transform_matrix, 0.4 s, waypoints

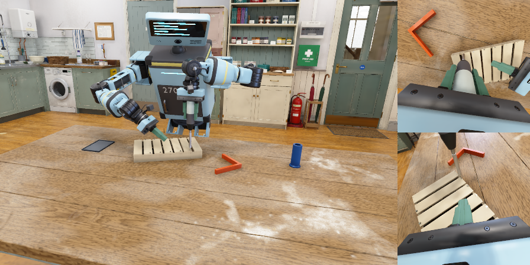R 539 66 89, -1 79 -61, 100 1 0, 0. L 539 192 203, -1 -1 -100, 1 -100 1, 35. Base. Camera 1623 489 491, -93 -22 -31, -24 97 2
right matrix: -0.008 1.000 -0.012 0.539 0.613 0.014 0.790 0.066 0.790 -0.001 -0.613 0.089; gripper: 0.000
left matrix: 1.000 0.011 -0.006 0.539 0.010 -1.000 -0.009 0.192 -0.006 0.009 -1.000 0.203; gripper: 0.035
base: 0.000 0.000 0.000

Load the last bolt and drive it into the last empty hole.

right matrix: -0.008 1.000 -0.012 0.539 0.614 0.014 0.789 0.066 0.789 -0.001 -0.614 0.089
left matrix: 1.000 0.010 -0.007 0.539 0.010 -1.000 -0.009 0.192 -0.007 0.009 -1.000 0.199; gripper: 0.025
